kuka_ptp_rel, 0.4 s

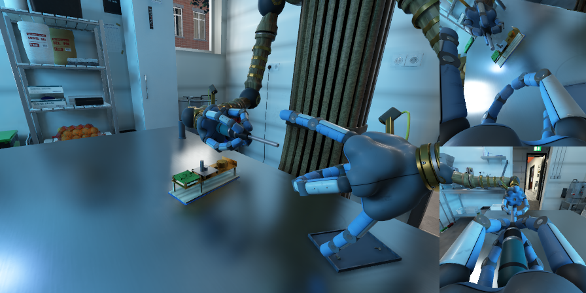R joints 25 8 -40 84 95 -74 45, 581 132 206, 2 100 -1, 71 -2 -71, 24, tips 0 -21 178, 20 1 178, -2 23 178, -23 -1 178. L joints 75 36 -72 76 95 -96 -6, 598 329 157, 0 -88 -48, -100 1 -2, 0, tips 0 9 163, 135 0 167, 0 -10 163, -134 0 167. Torso joints 474. Base. Camera 945 519 345, -57 -76 -32, -80 60 1

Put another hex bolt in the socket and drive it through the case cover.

R: GRIP(9.4)
L: PTP_REL {A1 -2.29, A2 -3.58, A3 4.55, A4 -5.72, A5 10.80, A6 -4.59, A7 -2.21}
